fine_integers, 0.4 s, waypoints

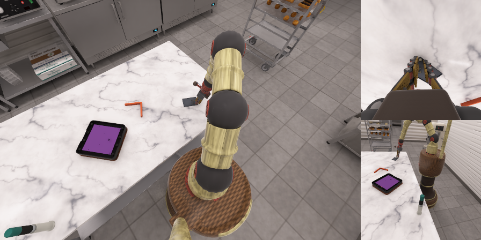R 488 -387 33, 22 6 -97, -27 96 0, 14. Base. Camera 29 144 1005, 38 -30 -88, -62 -78 0
48837,-38738,3319,-4008,28819,488,1446,0,0,0

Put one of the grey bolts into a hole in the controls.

47819,-39110,3527,-3576,24740,1201,1447,14,-27,-3
